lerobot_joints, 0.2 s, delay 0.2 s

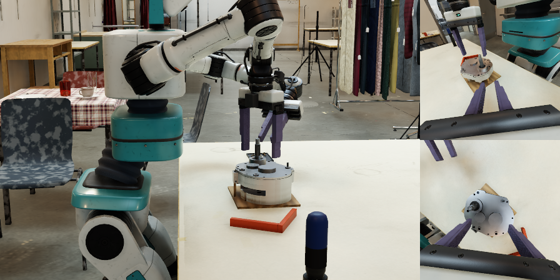R joints 119 24 -115 120 -72 67 48, 348 -72 140, 0 1 -100, 61 -79 0, 107. L joints 74 52 -88 83 -37 83 -99, 397 143 128, -43 -75 -50, -87 50 0, 27. Torso joints 309. Base. Camera 140 -1693 519, 4 98 -21, 100 -4 -1
{"right_j1.pos": 119.2, "right_j2.pos": 24.0, "right_j3.pos": -114.9, "right_j4.pos": 119.6, "right_j5.pos": -71.8, "right_j6.pos": 67.2, "right_j7.pos": 48.1, "right_grip.pos": 83, "left_j1.pos": 74.4, "left_j2.pos": 52.4, "left_j3.pos": -88.0, "left_j4.pos": 83.3, "left_j5.pos": -37.4, "left_j6.pos": 82.7, "left_j7.pos": -99.2, "left_grip.pos": 21, "t1.pos": 309.3, "forward.pos": 0.0, "left.pos": 0.0, "turn_left.pos": 0.0}

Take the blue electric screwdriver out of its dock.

{"right_j1.pos": 124.9, "right_j2.pos": 32.6, "right_j3.pos": -119.5, "right_j4.pos": 127.5, "right_j5.pos": -76.0, "right_j6.pos": 68.3, "right_j7.pos": 58.0, "right_grip.pos": 75, "left_j1.pos": 75.3, "left_j2.pos": 44.6, "left_j3.pos": -87.0, "left_j4.pos": 69.1, "left_j5.pos": -37.4, "left_j6.pos": 88.9, "left_j7.pos": -101.7, "left_grip.pos": 21, "t1.pos": 309.4, "forward.pos": 0.1, "left.pos": 0.0, "turn_left.pos": 0.0}
